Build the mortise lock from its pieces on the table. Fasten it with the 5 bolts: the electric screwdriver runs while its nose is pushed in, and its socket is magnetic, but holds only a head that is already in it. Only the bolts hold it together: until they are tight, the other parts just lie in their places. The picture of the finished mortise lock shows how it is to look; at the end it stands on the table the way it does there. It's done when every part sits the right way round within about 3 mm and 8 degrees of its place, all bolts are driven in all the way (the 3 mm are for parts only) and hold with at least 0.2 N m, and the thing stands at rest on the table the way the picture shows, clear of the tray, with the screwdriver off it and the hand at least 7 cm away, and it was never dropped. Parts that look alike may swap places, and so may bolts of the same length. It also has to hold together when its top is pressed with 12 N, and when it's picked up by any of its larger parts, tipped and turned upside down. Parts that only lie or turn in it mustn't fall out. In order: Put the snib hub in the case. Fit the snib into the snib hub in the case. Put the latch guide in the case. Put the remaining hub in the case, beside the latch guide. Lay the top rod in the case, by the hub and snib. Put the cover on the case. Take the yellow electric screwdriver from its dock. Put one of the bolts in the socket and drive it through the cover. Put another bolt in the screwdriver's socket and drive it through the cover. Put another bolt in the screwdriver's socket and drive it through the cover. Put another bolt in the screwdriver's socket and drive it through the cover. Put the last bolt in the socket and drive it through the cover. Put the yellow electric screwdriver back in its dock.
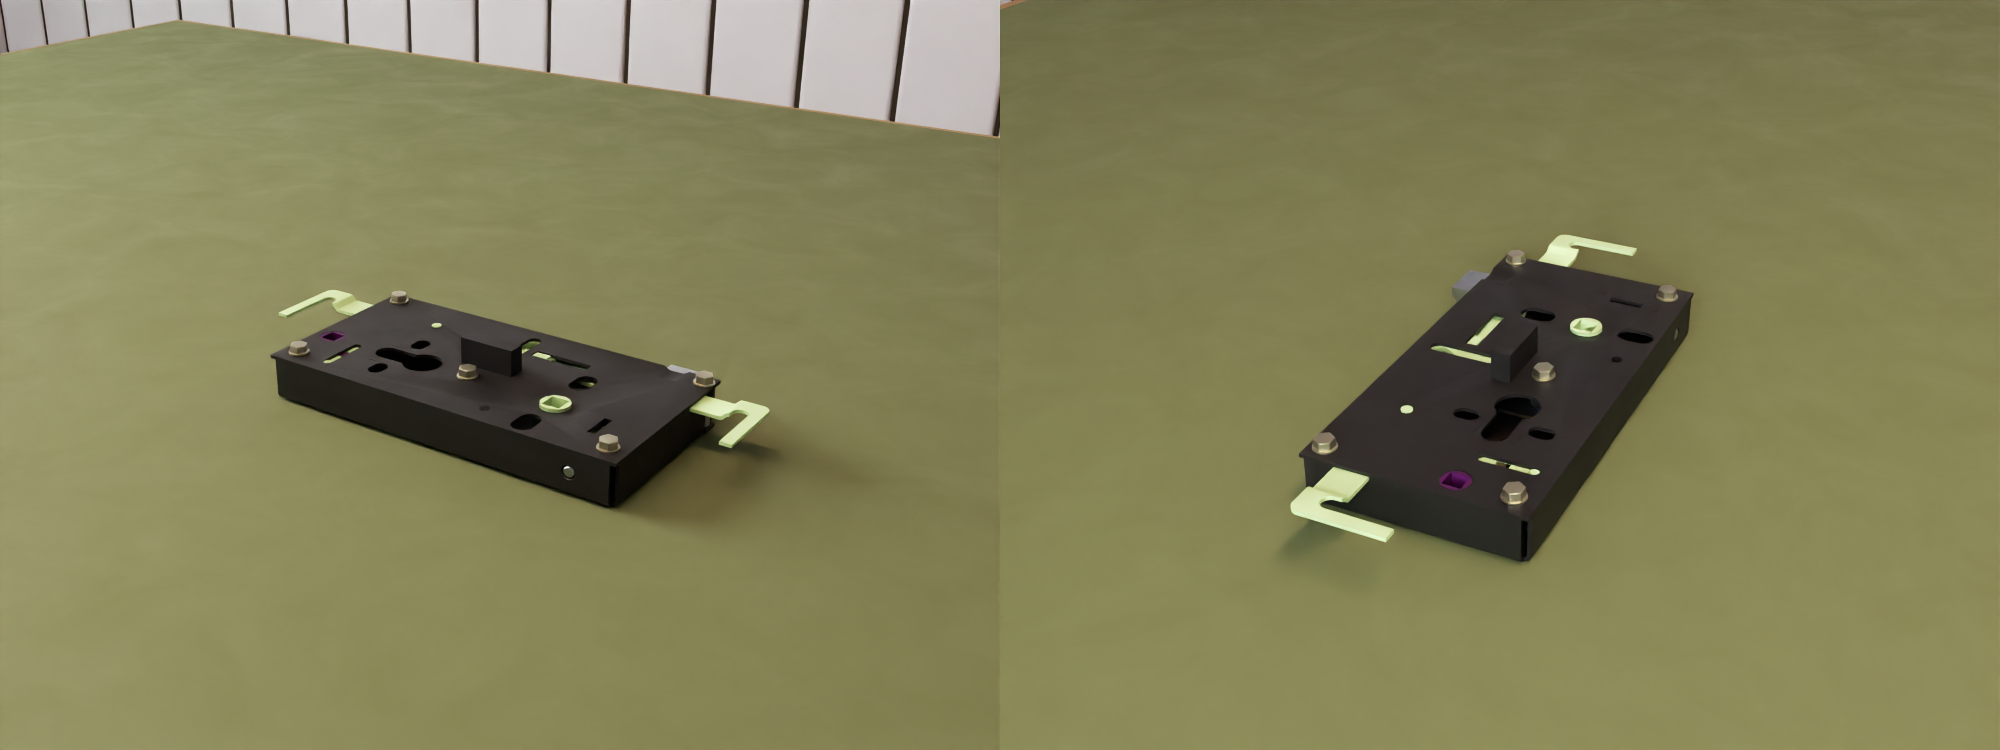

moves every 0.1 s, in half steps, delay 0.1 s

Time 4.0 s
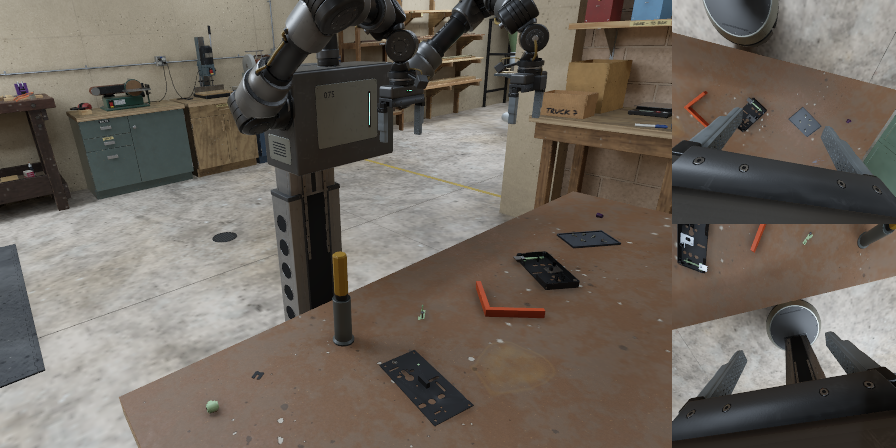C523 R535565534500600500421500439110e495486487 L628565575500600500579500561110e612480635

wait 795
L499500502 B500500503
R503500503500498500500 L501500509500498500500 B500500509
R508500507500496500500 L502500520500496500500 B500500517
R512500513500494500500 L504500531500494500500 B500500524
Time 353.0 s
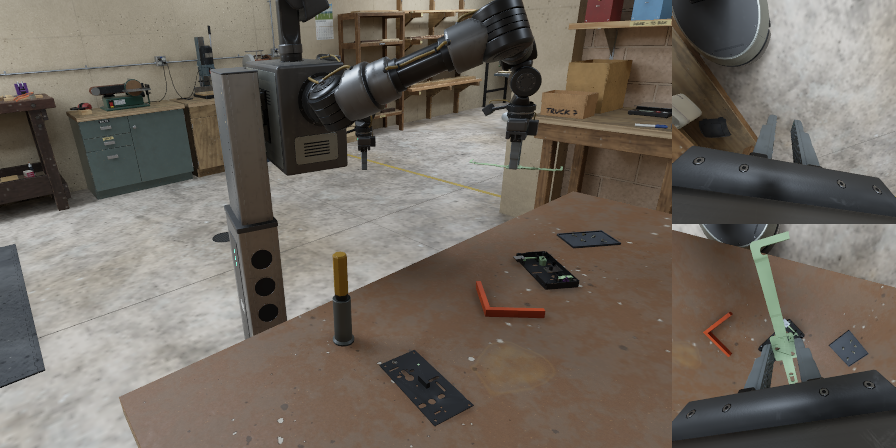C523 R611589546499600500542500591030e583504497 L513625681500600500499500600022e474534724

R496498471500506500500 L519500488500506500500 B500500550
R497498467500506500500 L522500487500506500500 B500500543
R498500465500506500500 L524500487500506500500 B500500536
R496502463500506500500 L526498488500506500500e529492489 B500500528
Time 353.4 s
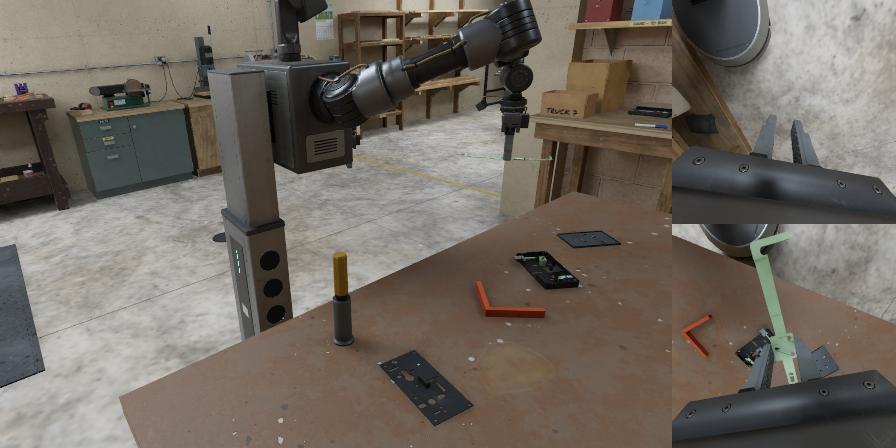C523 R613589563499600500532500595030e591505509 L500625687500600499488501599022e458534725

R497500461500506500500 L528498487500506500500 B500500521
R498498459500508500500 L528498487500508500500 B500500514
R498500457500508500500 L528500487500508500500
R500500460500508500500 L528500487500508500500 B504500501
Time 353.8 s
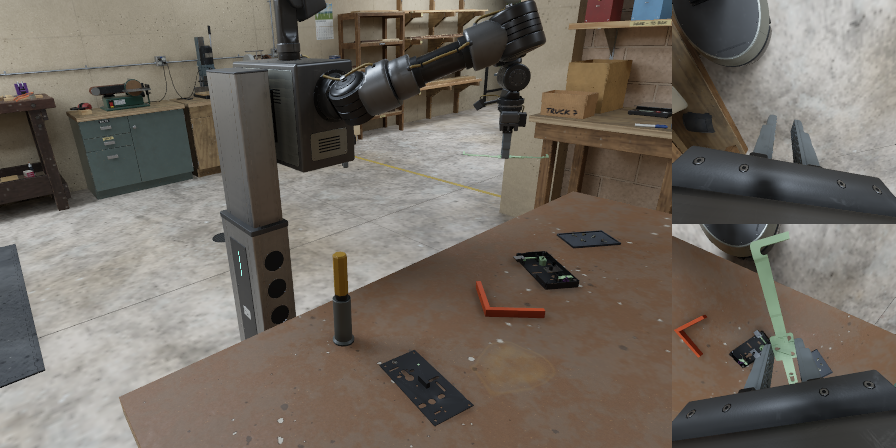C523 R613589565499600500531500595030e592506508 L499625687500600499487501599022e457533723

R498500465 L525500490 B513500499
R501500479499504502500 L519502494500504500500 B523500499
R505504493 L513504500500502500500 B532500499
L507504505 B540500499
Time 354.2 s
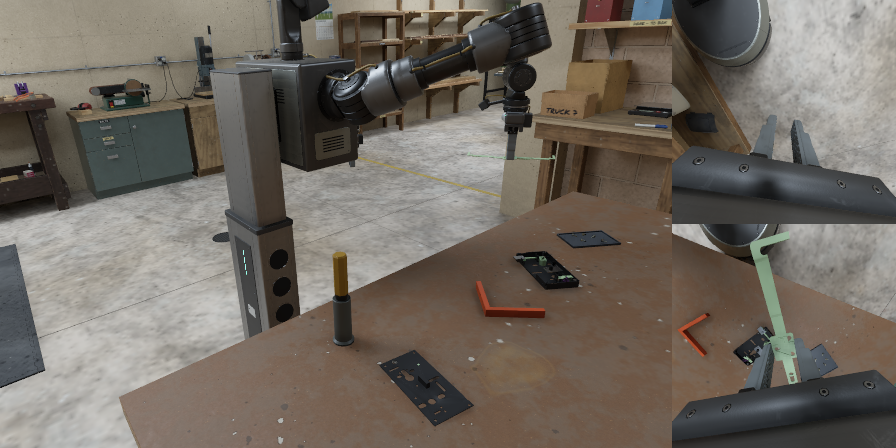C523 R618588562499600500534500594030e599507509 L509625689500600500491500600022e469533727

B548500499
R501500503 B555500500
B560500500
B564500500
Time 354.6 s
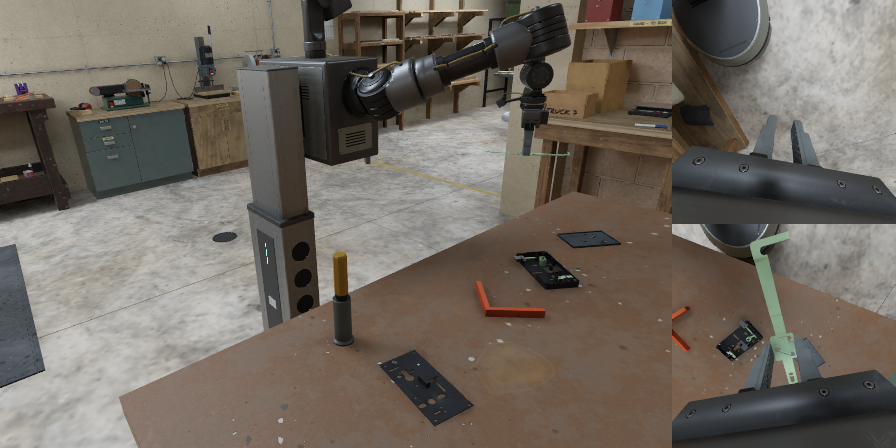C523 R636589575499600500535500594030e617507523 L527625702500600500491500600022e487533741

B567500499
B568500499
B568500500
B566500500
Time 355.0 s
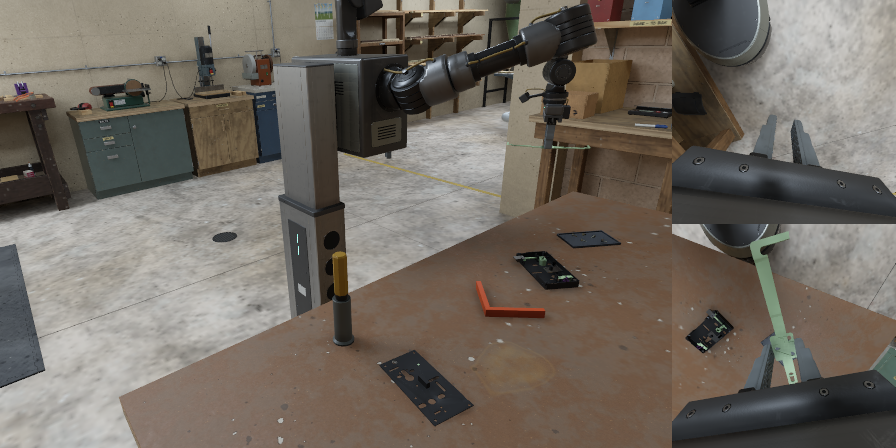C523 R659589593499600500535501594030e641507540 L551625720500600500491500600022e511533759

B563500499
B558500499
B552500500
R497496497501500498500 B545500500
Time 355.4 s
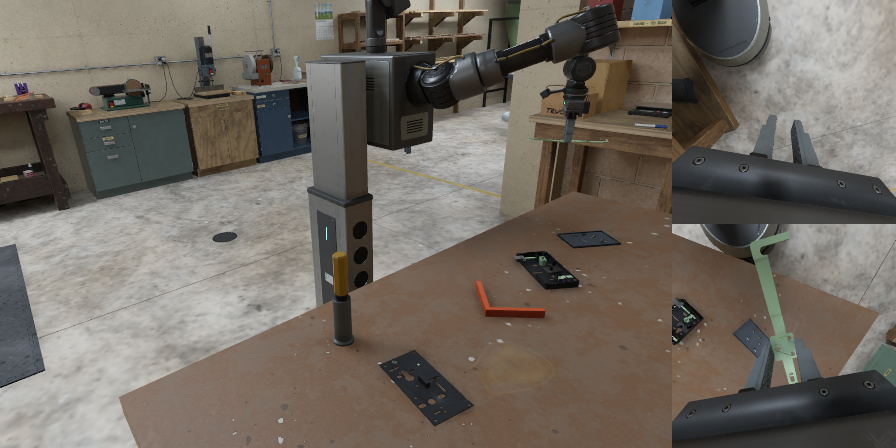C523 R679589607499600500535501594030e657507552 L570625735500600499491501600022e527533771

B537500500
B528500500
B519500500
B509500500
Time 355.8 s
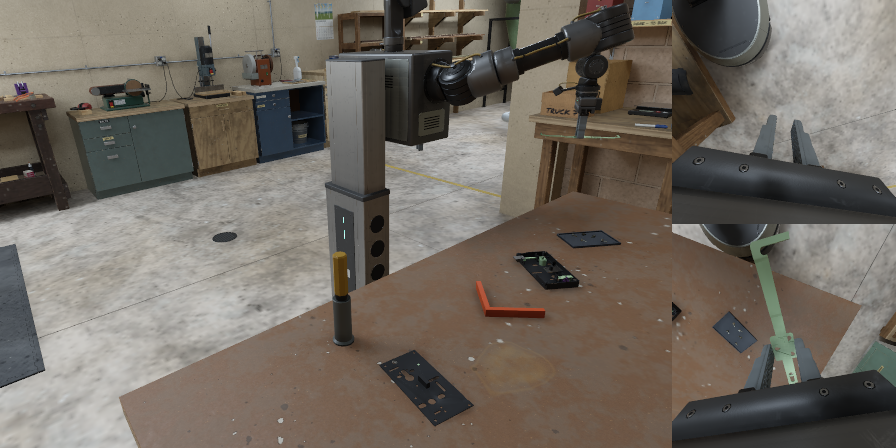C523 R692589617499600500535501594030e670507562 L584625745500600499491501600022e541533781

R495498496 L499498496 B502500497
R494498487500502500500 L505498493501502498500 B500500490
R494498475500504500500 L514498490500504500500 B500500481
R498500463500506500500e486502467 L526498488500506500500 B500500473
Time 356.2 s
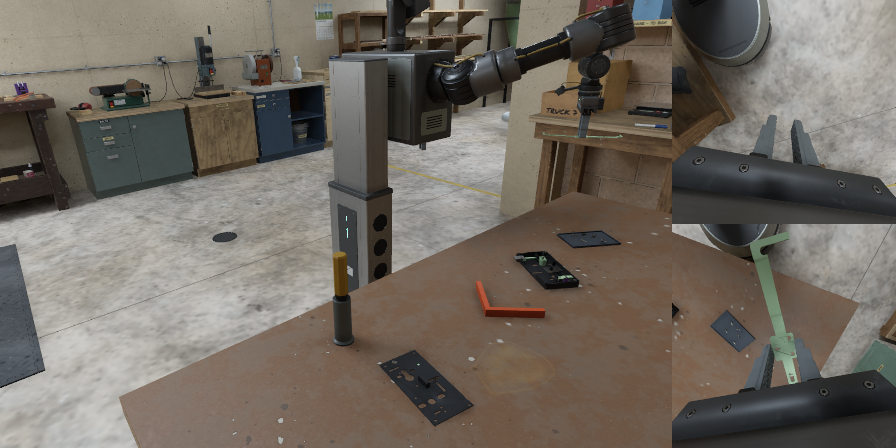C523 R693588614499600500538501593030e669507558 L588625745501600500494501600022e549533782

R498502457502508501500 L531500484500508500500 B500500464
R493500453502508501500 L531498479500508500500 B500500456
R489498454500508500500 L528498480502508501500 B499500449
R486500457498508499500 L524498479502508501500 B499500443
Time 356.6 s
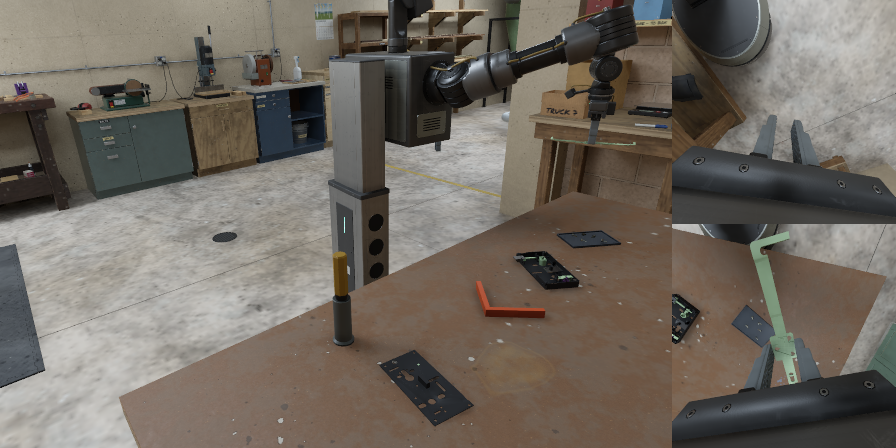C523 R689589592499600501550500586030e659508540 L604625736500600499508501600022e566533777

R486498463500506500500 L522500480500508500500e526494482 B500500437
R486500467500506500500 L519500481500506500500 B500500431
R487500472500506500500 L519500483500506500500 B500500427
R486500474500506500500 L512500483 B500500423
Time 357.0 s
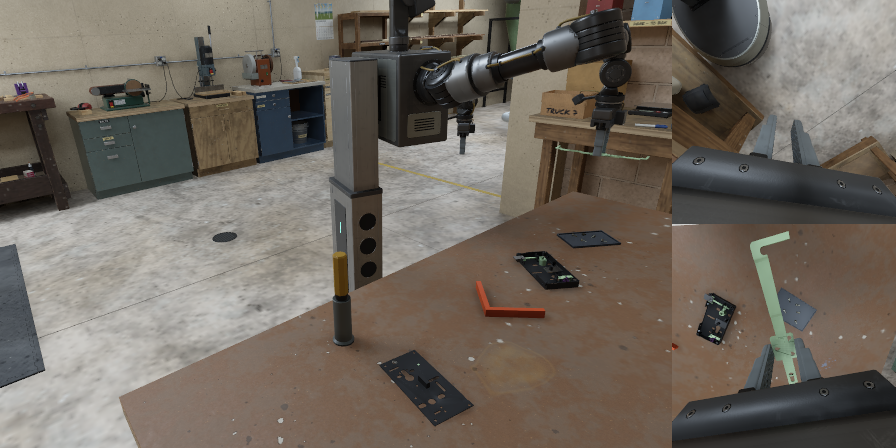C523 R672589551499600500572500570030e627511505 L629625713500600500535500594022e606533759

R486498480500504500500e483500488 L510498484501504498500 B500500420
R486498485 L507500487 B500500419
R488498492498502499500 L505500491500504500500 B500500419
R493498495 B500500419
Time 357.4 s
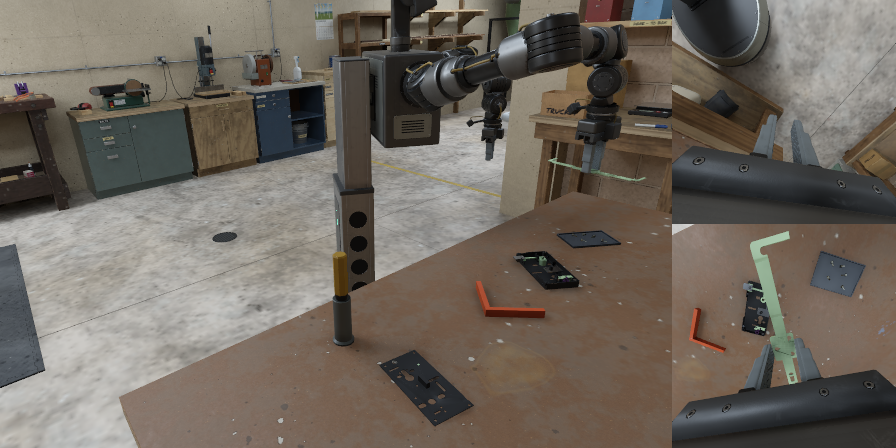C523 R645589516500600501588500548030e589512484 L647625684500600500559500581022e636533734

B500500421
R501498503 L499498504498498499500 B500500422
R504498506 L498498506 B500500425
R510498508500498500500 L497500509500498500500 B500500430
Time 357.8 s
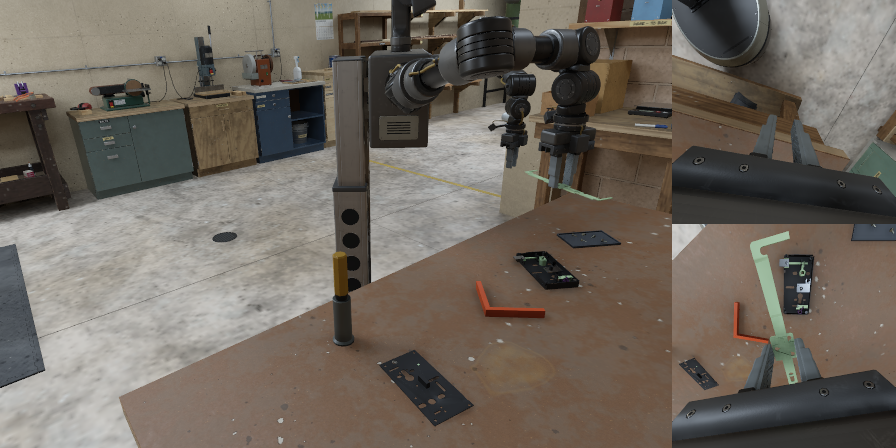C523 R618589495500600500596500528030e562512476 L656625658500600500575500566022e653533714

R518498510500496500500 L497500516500496500500 B500500434
R523500512500496500500 L499500521 B500500441
R527500514500494500500 L499500525500496500500 B500500448
R531498515500494500500 L501500528500494500500 B500500454
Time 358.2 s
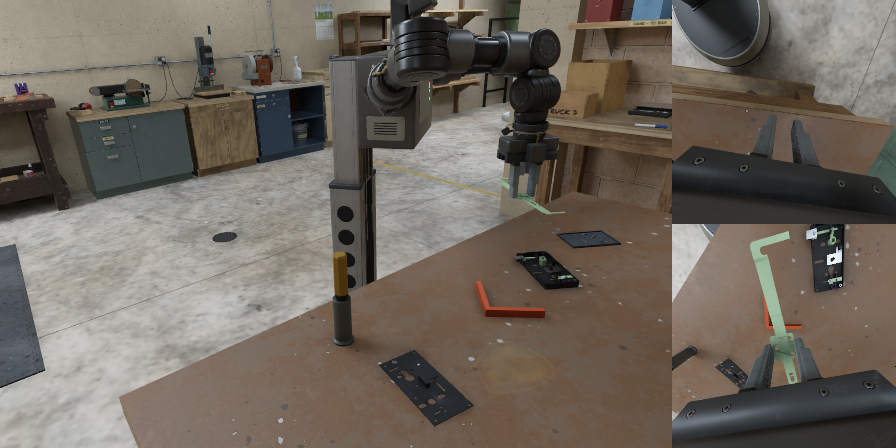C523 R590589481500600500600500508030e529510475 L659625633500600500587501550022e669533687

R533498514500494500500 L500500530500492500500 B500500462
R538498513500494500500 L499500532500492500500 B500500470
R541498515500492500500 L501500534500492500500 B500500479
R545500516500492500500 L502500537500492500500 B500500488
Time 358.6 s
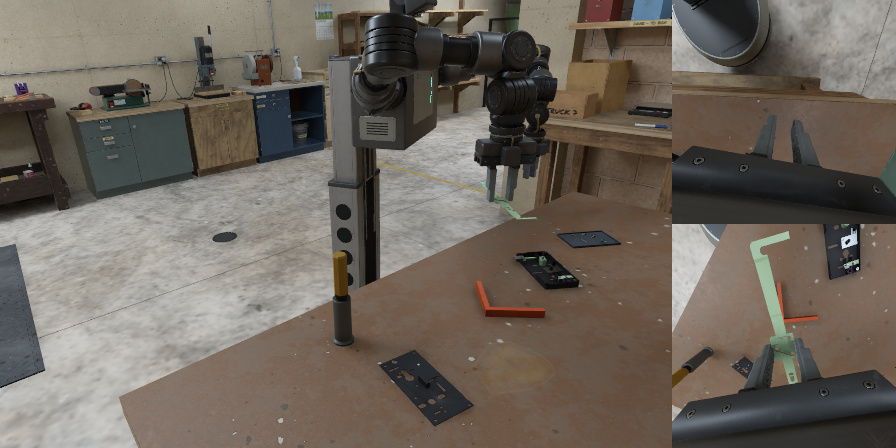C523 R580589478500600501600500502030e521507476 L658625626500600500589500545022e674533680

R547498517500492500500 L503502539500492500500
R543498517500492500500 L502502537500494500500
R531498513500494500500 L501500528500494500500
R517500506 L499498515
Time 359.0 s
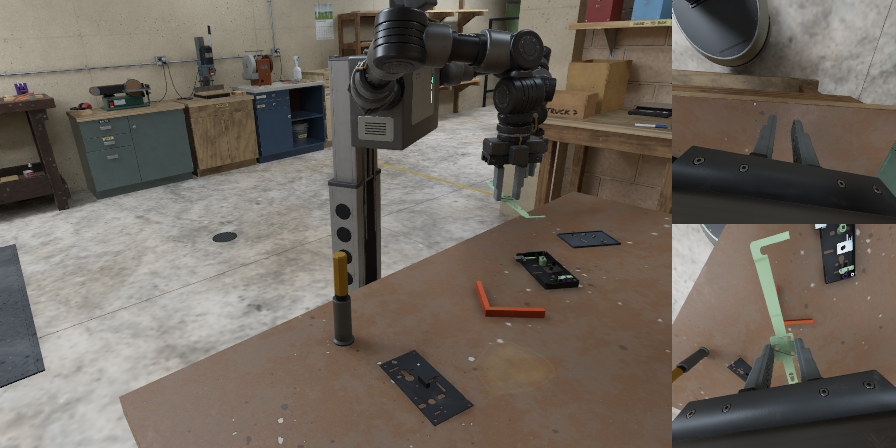C523 R586589480499600501600501506030e527506478 L659625631500600500588500548022e674533684

R506500500501498498500 L500498506500498500500
Le500492500
Re500502500
hold
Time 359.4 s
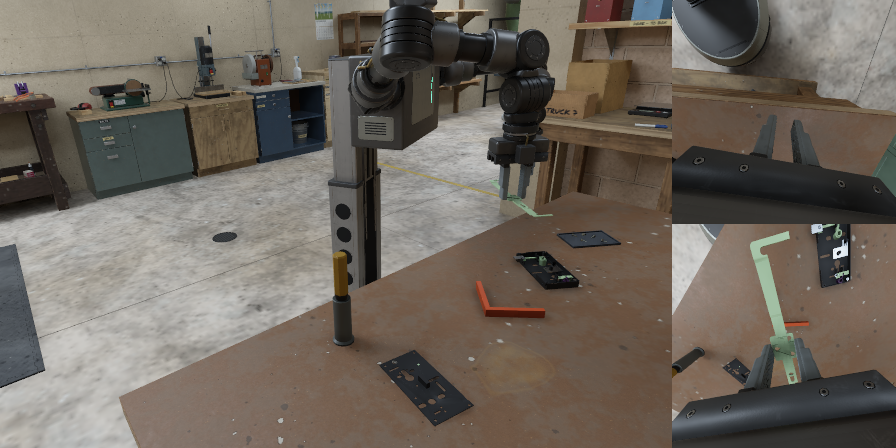C523 R589588481500600501600500508030e529505478 L659625633500600500587500549022e674532687

hold
hold
L498500499
L500500500
